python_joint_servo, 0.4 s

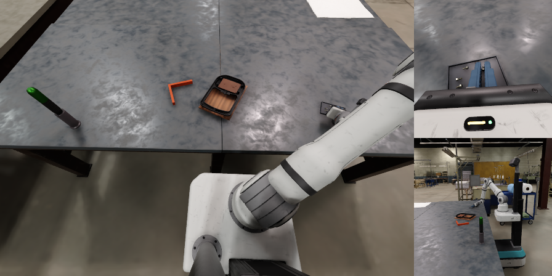R joints 53 47 115 150 46 10, 517 -467 19, 77 -43 -47, -48 -88 0, 6. Torso joints 405. Base. Camera -11 152 658, 48 2 -88, 4 -100 0
arm.servo_j([0.921, 0.812, 2.009, 2.618, 0.799, 0.177])
arm.gripper.move(0.006)
torso.move(0.405)
base.move(0.000, 0.000, 0.000)

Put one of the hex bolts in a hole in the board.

arm.servo_j([0.911, 0.706, 2.076, 2.523, 0.802, 0.241])
arm.gripper.move(0.000)
